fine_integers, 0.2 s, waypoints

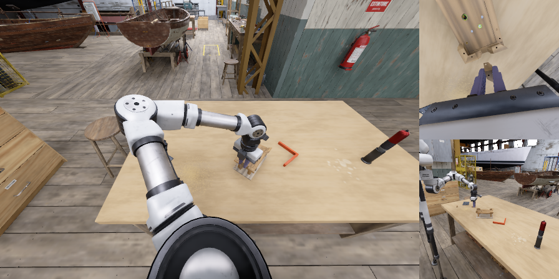R 618 -156 133, -1 0 -100, -74 -68 1, 16. Base. Head 0 46. Camera 250 0 675, 69 0 -72, 0 -100 0
61842,-15592,13320,28716,-12646,-67,1614,0,0,0,-11,8041

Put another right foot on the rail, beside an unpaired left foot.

62500,-20325,12404,29156,-11500,-48,847,1,-28,-1,-17,8049
